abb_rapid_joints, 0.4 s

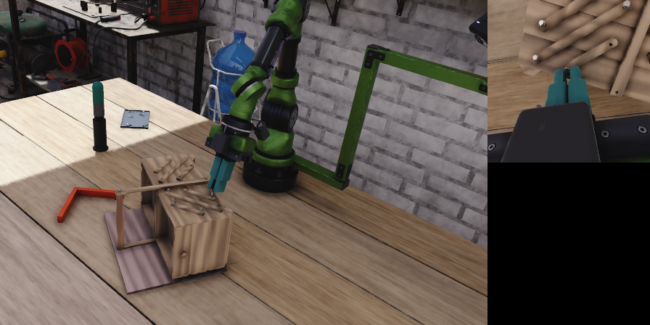R joints -12 3 7 118 -21 46 12, 381 106 185, 35 2 -94, 1 -100 -2, 6. Camera 1016 626 708, -71 -51 -49, -63 77 12
MoveAbsJ [-12.2,2.5,6.6,118.3,-21.2,46.3,12.5], vmax, fine, tool0;
g_MoveTo 6.1;

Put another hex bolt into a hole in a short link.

MoveAbsJ [-12.3,2.8,6.6,118.6,-21.2,45.6,12.9], vmax, fine, tool0;
g_MoveTo 0.0;
